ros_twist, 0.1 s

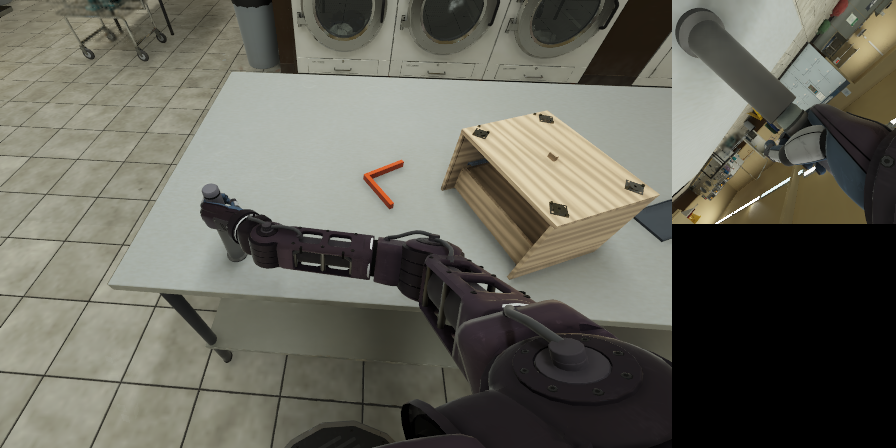R 637 -22 145, 96 -27 -10, 25 96 -13, 0, tips 28 35 101, 17 36 89, 5 35 80, -8 27 68, -19 26 60. Base. Head -26 51. Camera 119 -34 631, 56 -27 -78, -44 -90 0

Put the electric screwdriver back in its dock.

twist: {linear: {x: -0.004, y: 0.003, z: -0.002}, angular: {x: 0.00, y: 0.00, z: 0.00}}
gripper: {position: 0.076}
thumb: {thumb_x: 0.000, thumb_y: -0.027, thumb_z: -0.006}
index: {index_x: -0.004, index_y: 0.068, index_z: -0.010}
middle: {middle_x: 0.001, middle_y: 0.071, middle_z: 0.006}
ring: {ring_x: 0.001, ring_y: 0.143, ring_z: 0.017}
little: {little_x: -0.024, little_y: 0.240, little_z: 0.026}
cmd_vel: {linear: {x: 0.000, y: 0.000}, angular: {z: 0.00}}
head: {pan: 0.00, tilt: 0.00}
